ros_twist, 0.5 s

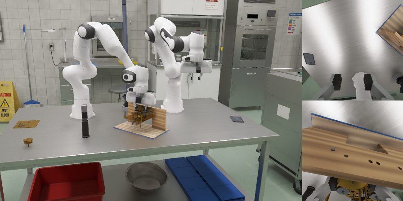R 378 15 136, 1 -4 -100, 57 82 -2, 49. L 500 341 349, 0 1 -100, -23 -97 -1, 38. Camera 2079 -364 663, -93 25 -26, 25 97 2

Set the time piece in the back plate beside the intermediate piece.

right_twist: {linear: {x: 0.002, y: -0.003, z: 0.001}, angular: {x: 0.00, y: 0.00, z: 0.00}}
right_gripper: {position: 0.041}
left_twist: {linear: {x: 0.000, y: 0.000, z: 0.000}, angular: {x: 0.00, y: 0.00, z: 0.00}}
left_gripper: {position: 0.038}
